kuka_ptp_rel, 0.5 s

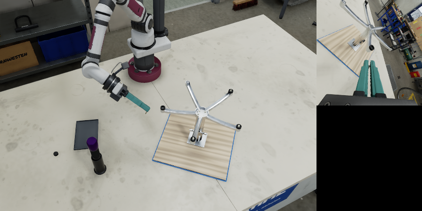R joints 51 32 109 43 82 -27, 392 -159 203, 62 58 -52, 75 -25 61, 5. Camera 1041 -421 1014, -59 28 -75, 43 90 0

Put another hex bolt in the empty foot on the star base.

PTP_REL {A1 -1.05, A2 -0.86, A3 5.06, A4 14.10, A5 4.69, A6 21.40}
GRIP(0.0)
